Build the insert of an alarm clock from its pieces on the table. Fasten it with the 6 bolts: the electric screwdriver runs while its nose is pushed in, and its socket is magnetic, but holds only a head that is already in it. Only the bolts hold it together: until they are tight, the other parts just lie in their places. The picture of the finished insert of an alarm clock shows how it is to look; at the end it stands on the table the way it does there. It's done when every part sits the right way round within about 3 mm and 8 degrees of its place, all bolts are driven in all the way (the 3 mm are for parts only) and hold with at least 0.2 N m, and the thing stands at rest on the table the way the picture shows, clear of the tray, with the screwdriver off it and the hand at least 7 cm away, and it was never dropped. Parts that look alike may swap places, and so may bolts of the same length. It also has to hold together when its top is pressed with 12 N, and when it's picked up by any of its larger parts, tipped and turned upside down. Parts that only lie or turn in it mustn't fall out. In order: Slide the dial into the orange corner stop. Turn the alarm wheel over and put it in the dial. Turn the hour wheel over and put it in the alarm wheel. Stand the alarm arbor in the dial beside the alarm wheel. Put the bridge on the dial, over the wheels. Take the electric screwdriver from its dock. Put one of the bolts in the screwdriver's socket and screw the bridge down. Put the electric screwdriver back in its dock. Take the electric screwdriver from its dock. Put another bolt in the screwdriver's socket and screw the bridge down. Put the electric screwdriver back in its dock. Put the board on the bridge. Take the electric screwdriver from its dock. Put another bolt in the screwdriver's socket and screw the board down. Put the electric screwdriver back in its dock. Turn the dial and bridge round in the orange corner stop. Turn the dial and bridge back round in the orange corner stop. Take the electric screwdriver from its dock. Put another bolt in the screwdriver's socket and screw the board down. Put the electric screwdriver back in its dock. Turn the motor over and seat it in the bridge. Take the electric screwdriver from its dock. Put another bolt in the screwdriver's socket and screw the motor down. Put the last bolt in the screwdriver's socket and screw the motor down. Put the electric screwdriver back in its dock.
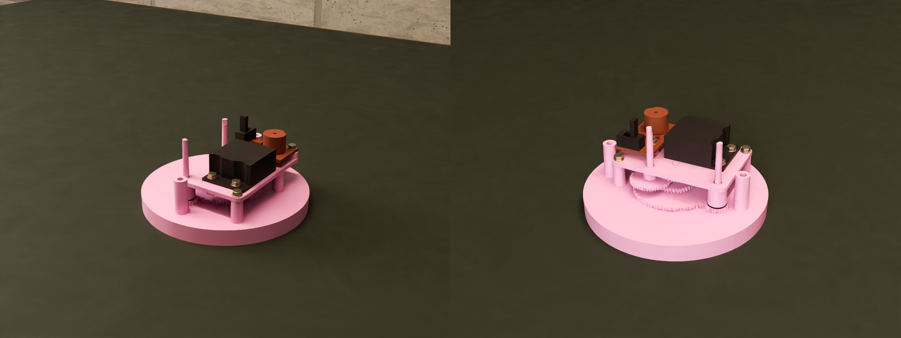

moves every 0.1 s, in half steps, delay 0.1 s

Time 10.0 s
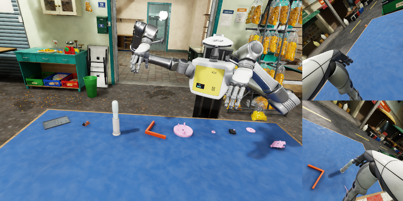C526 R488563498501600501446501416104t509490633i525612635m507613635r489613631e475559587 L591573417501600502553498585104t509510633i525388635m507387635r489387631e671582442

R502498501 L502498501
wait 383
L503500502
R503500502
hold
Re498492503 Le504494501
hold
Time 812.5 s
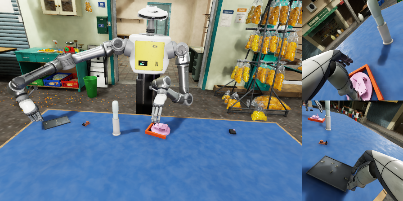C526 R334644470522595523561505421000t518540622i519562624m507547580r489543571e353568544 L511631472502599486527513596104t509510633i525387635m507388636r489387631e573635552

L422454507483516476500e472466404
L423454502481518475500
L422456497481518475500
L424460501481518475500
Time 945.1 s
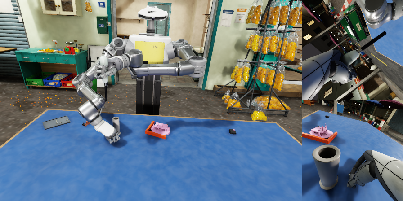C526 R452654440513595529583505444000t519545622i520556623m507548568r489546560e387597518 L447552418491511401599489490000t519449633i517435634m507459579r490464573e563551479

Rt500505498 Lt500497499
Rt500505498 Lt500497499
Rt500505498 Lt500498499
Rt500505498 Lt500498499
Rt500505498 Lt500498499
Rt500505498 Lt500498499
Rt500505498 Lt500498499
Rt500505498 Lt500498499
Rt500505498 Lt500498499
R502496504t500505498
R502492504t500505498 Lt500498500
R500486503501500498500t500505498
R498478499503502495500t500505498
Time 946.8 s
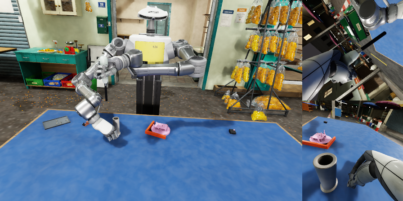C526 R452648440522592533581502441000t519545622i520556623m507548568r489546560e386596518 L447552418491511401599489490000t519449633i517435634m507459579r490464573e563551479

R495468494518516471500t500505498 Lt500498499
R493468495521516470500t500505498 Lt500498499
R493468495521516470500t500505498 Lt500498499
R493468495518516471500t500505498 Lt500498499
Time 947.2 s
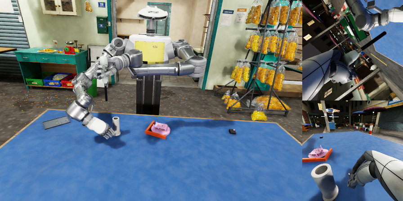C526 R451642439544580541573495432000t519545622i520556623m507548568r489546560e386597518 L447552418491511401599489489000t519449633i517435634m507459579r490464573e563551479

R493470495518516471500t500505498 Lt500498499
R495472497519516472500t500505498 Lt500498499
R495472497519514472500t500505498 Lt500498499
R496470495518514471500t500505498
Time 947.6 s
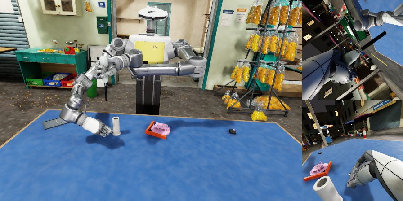C526 R450635437565562545563490423000t519545622i520556623m507548568r489546560e386599520 L447552418491511401599489490000t519449633i517435634m507459579r490464573e563551479

R496470495519516469500t500505498 Lt500498500
R497472498521516470500t500505498e503510507 Lt500498500
R497472498519516472500t500505498
R495470497518516471500t500505498 Lt500497499
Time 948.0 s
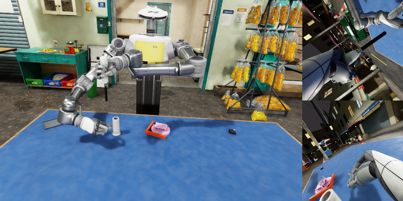C526 R449628436581539544551490415000t519545622i520556623m507548568r489546560e387601522 L447552418491511401599489490000t519449633i517435634m507459579r490464573e563551479

R495470497519516469500t500505498 Lt500497499
R495472497521516470500t500505498 Lt500497499
R496472499519516472500t500505498 Lt500498499
R496472502518516471500t500505498 Lt500498499
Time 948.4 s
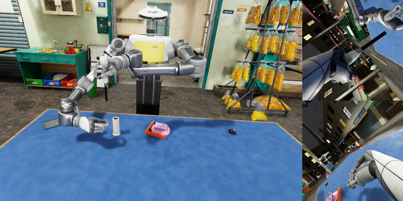C526 R448622434592514537539493408000t519545622i520556623m507548568r489546560e387605526 L447552418491511401599489490000t519449633i517435634m507459579r490464573e563551479

R497472500519516469500t500505498 Lt500498499
R498474499519516469500t500505497 Lt500498499
R500476500517514473500t500505497 Lt500498499
R502478501513512478500t500505498 Lt500498499
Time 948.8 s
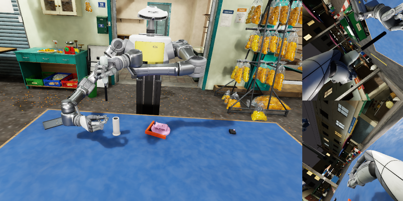C526 R447615434596489526526499404000t519545622i520556623m507548568r489546560e387610532 L447552418491511401599489489000t519449633i517435634m507459579r490464573e563551479

R502484501510508485500t500505498 Lt500498499
R502490504506504492500t500505498
Rt500505498 Lt500498500
Rt500505498 Lt500498500
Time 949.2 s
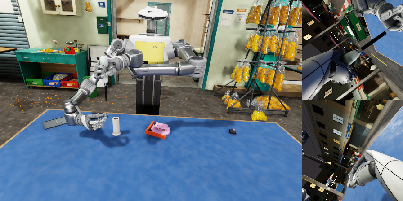C526 R447612433595476519521504402000t519545622i520556623m507548568r489546560e387613536 L447552418491511401599489490000t519449633i517435634m507459579r490464573e563551479

Rt500505498
Rt500505498 Lt500497499
Rt500505498 Lt500497499
Rt500505498 Lt500497499
Rt500505498 Lt500498499
Rt500505498 Lt500498499
Rt500505498 Lt500498499
Rt500505498 Lt500498499
Rt500505498 Lt500498499
Rt500505498 Lt500498499
Rt500505498 Lt500498499
Rt500505498
Rt500505497 Lt500498500
Rt500505497
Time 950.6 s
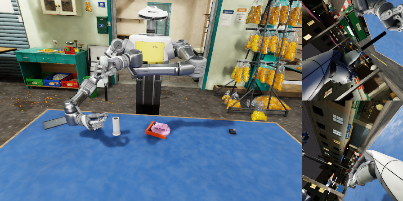C526 R447612433595475519521504402000t519545622i520556623m507548568r489546560e388613536 L447552418491511401599489490000t519449633i517435634m507459579r490464573e563551479

Rt500505498
Rt500505498 Lt500497499
Rt500505498 Lt500497499
Rt500505498 Lt500497499
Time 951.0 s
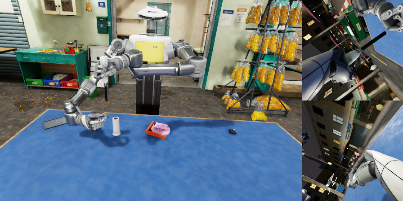C526 R447612433595475519521504402000t519545622i520556623m507548568r489546560e388613536 L447552418491511401599489490000t519449633i517435634m507459579r490464573e563551479

Rt500505498 Lt500498499
Rt500505498 Lt500498499
Rt500505498 Lt500498499
Rt500505498 Lt500498499
Rt500505498 Lt500498499
Rt500505498 Lt500498499
Rt500505498 Lt500498499
Rt500505498 Lt500498499
Rt500505498
Rt500505498 Lt500498500
Rt500505498 Lt500498500
Rt500505497
Rt500505497 Lt500497499
Rt500505498 Lt500497499
Rt500505498 Lt500497499
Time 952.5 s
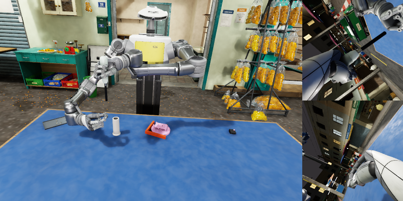C526 R447612433595475519521504402000t519545622i520556623m507548568r489546560e388613536 L447552418491511401599489490000t519449633i517435634m507459579r490464573e563551479

Rt500505498 Lt500498499
Rt500505498 Lt500498499
Rt500505498 Lt500498499
Rt500505498 Lt500498499
Rt500505498 Lt500498499
Rt500505498 Lt500498499
Rt500505498 Lt500498499
Rt500505498
Rt500505498 Lt500498500
Rt500505498 Lt500498500
Rt500505498 Lt500497499
Rt500505498 Lt500497499
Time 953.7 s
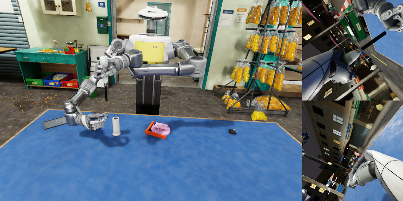C526 R447612433595475519521504402000t519545622i520556623m507548568r489546560e388613536 L447552418491511401599489490000t519449633i517435634m507459579r490464573e563551479

Rt500505498 Lt500497499
Rt500505497 Lt500498499
Rt500505497 Lt500498499
Rt500505498 Lt500498499
Rt500505498 Lt500498499
Rt500505498 Lt500498499
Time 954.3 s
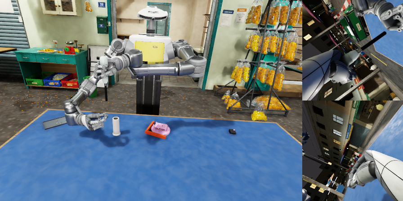C526 R447612433595475519521504402000t519545622i520556623m507548568r489546560e388613536 L447552418491511401599489490000t519449633i517435634m507459579r490464573e563551479

Rt500505498 Lt500498499
Rt500505498
Rt500505498 Lt500498500
Rt500505498 Lt500498500
Rt500505498
R502498504498504499500t500505498 L502500504t500497499
R502500504491514491500t500505498e514518515 L503506502t500497499
R503500507486522488500t500505498 L503516502500496500500t500497499
R503502507490520490500t500505498 L504532501500494500500t500498499
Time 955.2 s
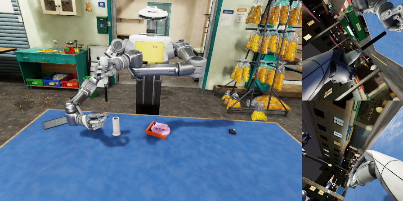C526 R447612433595473515516501401000t519545622i520556623m507548568r489546560e388615538 L447553418491511401599489490000t519449633i517435634m507459579r490464573e563551479

R502500504493514493500t500505498 L503546502502492501500t500498499
Rt500505498 L506550502503492500500t500498499
Rt500505498 L505546503501492498500t500498499e489530505
Rt500505497 L503536502t500498499
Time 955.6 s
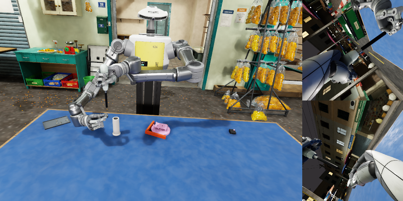C526 R448612433595469507505495400000t519545622i520556623m507548568r489546560e392620542 L447563418496511401599489495000t519449633i517435634m507459579r490464573e561559480

Rt500505497 L502526504t500498499
Rt499505498 L502518504t500498499
Rt499505498 L502512504
Rt499505498 Lt500498500
